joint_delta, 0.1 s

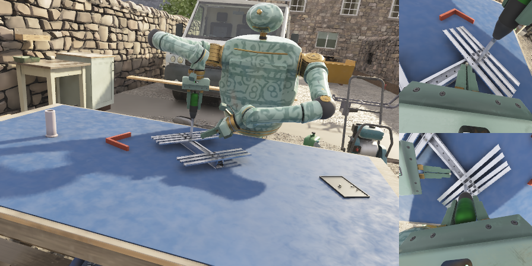R joints 117 47 -107 118 -112 96 16, 446 -195 177, 1 0 -100, 41 -91 0, 34. L joints 74 18 -90 89 -95 31 -37, 484 -124 71, 5 -85 -53, -99 -10 6, 2. Torso joints 258. Base. Camera 1591 231 457, -90 -31 -31, -35 93 9

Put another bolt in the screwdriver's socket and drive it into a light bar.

R496500499500498496504490 L470473508460519478426498 B500500500
